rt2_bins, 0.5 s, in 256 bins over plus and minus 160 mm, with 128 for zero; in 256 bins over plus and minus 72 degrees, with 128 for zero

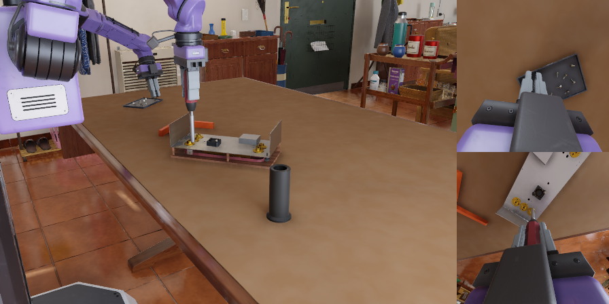R 405 -113 929, -1 0 -100, -4 -100 0, 28. L 526 535 793, 5 -38 -93, -99 -13 0, 8. Base. Camera -7 -1072 1155, 45 82 -35, 88 -48 -2

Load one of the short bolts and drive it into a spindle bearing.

0 128 128 121 128 128 128 255 128 128 128 128 128 128 230 128 128 128
